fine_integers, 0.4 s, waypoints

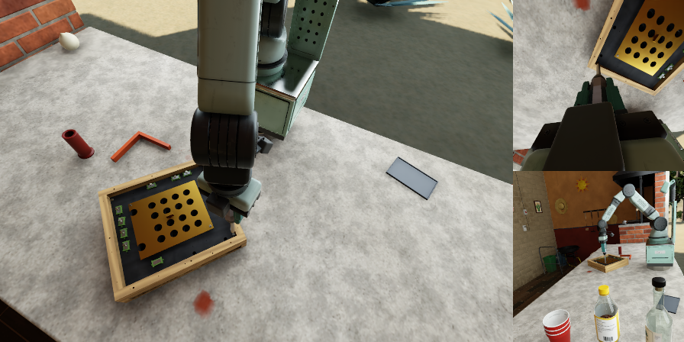R 446 128 204, 0 0 -100, -3 -100 0, 29. Camera 604 231 644, -51 -19 -84, -44 89 6
44650,12828,20399,-31390,440,-77,2936

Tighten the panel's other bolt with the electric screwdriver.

44659,12827,19950,-31414,438,-67,0
